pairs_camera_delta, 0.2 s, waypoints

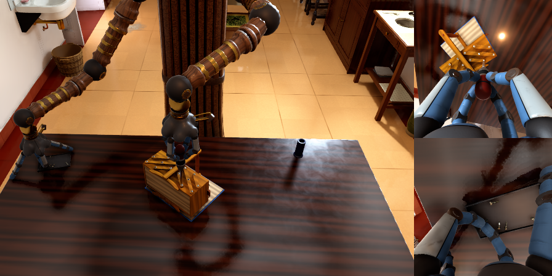R -789 127 1679, -2 75 66, 67 50 -55, 0, tips 0 -8 162, 143 0 160, 0 8 162, -141 0 162. L -96 54 1266, -4 73 68, 88 35 -33, 28, tips 0 23 177, 22 0 177, 1 -24 178, -23 0 178. Base. Camera 1982, 2 -75 -66

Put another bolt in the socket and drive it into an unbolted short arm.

R: position x=+1 y=+1 z=+2 rotation rx=+0.0 ry=+0.0 rz=+0.0 thumb thumb_x=+0 thumb_y=+1 thumb_z=-1 index index_x=-7 index_y=+0 index_z=+6 middle middle_x=+0 middle_y=-3 middle_z=-2 ring ring_x=+2 ring_y=+0 ring_z=+2 | L: position x=+0 y=-1 z=-1 grip=-15 thumb thumb_x=-1 thumb_y=-29 thumb_z=-19 index index_x=-36 index_y=+2 index_z=-24 middle middle_x=-1 middle_y=+41 middle_z=-29 ring ring_x=+38 ring_y=+1 ring_z=-26 | base forward=+0 left=+0 turn_left=+0.0
